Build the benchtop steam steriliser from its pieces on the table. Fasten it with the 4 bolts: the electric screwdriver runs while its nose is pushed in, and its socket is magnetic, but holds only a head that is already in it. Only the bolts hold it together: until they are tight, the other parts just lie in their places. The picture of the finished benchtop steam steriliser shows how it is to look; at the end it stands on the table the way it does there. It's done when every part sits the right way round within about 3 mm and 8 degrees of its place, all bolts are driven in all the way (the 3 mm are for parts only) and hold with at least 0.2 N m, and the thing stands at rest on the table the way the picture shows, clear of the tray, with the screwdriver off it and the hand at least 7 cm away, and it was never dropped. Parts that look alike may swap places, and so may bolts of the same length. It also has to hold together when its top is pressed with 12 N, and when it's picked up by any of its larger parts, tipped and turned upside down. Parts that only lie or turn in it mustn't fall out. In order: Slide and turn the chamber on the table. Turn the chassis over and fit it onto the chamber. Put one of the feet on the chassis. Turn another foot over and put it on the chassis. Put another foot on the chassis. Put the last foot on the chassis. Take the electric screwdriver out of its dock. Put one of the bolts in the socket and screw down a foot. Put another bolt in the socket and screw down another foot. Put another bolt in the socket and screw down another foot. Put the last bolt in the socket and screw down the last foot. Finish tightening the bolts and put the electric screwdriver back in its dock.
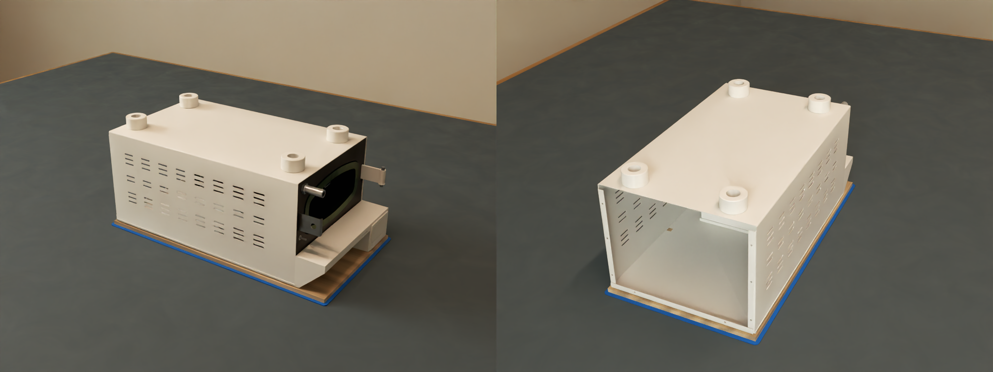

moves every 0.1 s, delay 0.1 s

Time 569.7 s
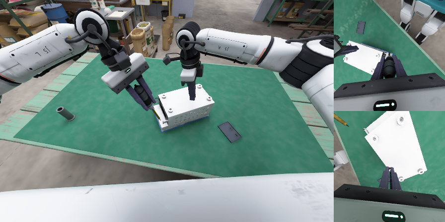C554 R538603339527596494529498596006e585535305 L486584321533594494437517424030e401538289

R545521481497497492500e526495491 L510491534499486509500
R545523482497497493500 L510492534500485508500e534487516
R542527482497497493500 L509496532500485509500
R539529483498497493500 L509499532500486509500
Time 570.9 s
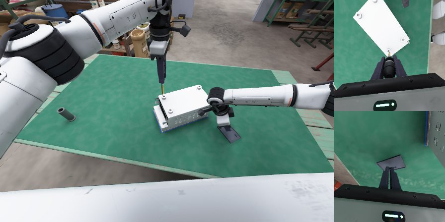C554 R589638318554583491516500599006e609544292 L497582356501600500483500401030e448526300

R508505496 L499498500500500500500
hold
R500501500
hold
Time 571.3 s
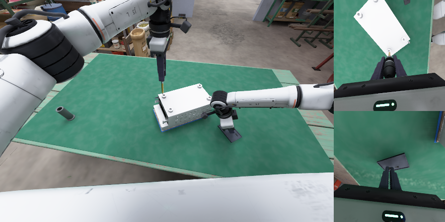C554 R591639317555583490516501599006e610544291 L497581356501600500483500401030e448525300

hold
hold
hold
hold
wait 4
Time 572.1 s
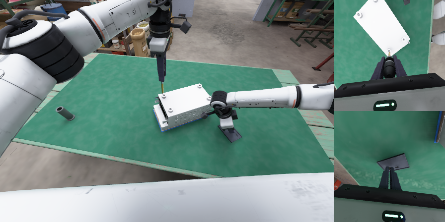C554 R591639317555583491516501599006e609544291 L497582356501600500483500401030e448525300

hold
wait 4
R500502499
R500504499
R500505500
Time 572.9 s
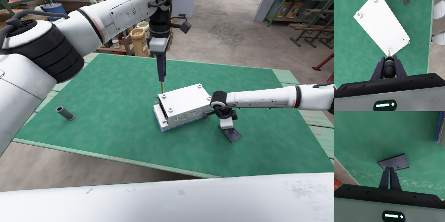C554 R591640317555583490516501599006e609545291 L497582356501600500483500401030e448525300

R500505500
R500504500
R500504500
R500504501
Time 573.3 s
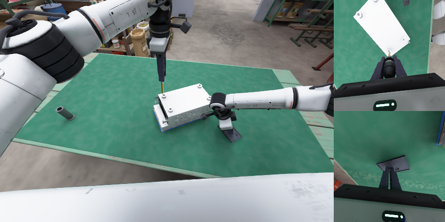C554 R591642317555583490516501599006e609546291 L497582356501600500483500401030e448525300

R500504500
R500505499
R500505499
R500503500
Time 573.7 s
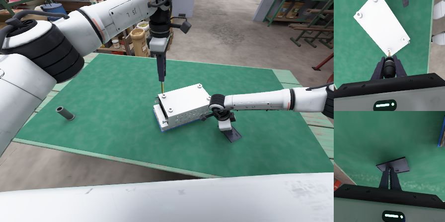C554 R591644317556583490516501599006e608547292 L497582356501600500483500401030e448525300

R500502500
R500502500
R500502500
R500502500
